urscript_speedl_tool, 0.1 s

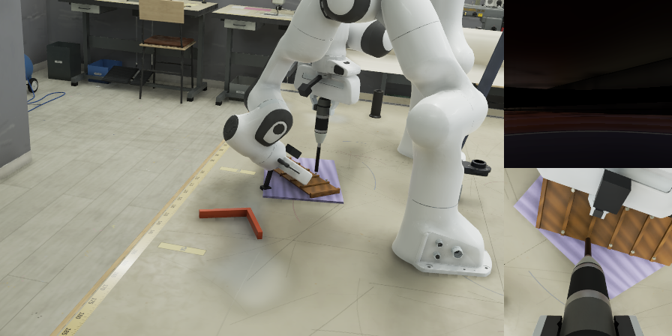R 232 477 1673, 0 100 1, -73 0 69, 37. L 179 665 1646, 72 57 40, -49 0 87, 0. Camera 701, 3 37 93, 100 -7 0

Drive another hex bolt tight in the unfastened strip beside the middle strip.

speedl(in_tool([0.000, 0.000, 0.000, 0.00, 0.00, 0.00]), a=5) # right
rq_move(255) # right
speedl(in_tool([0.000, 0.000, 0.000, 0.00, 0.00, 0.00]), a=5) # left
rq_move(254) # left
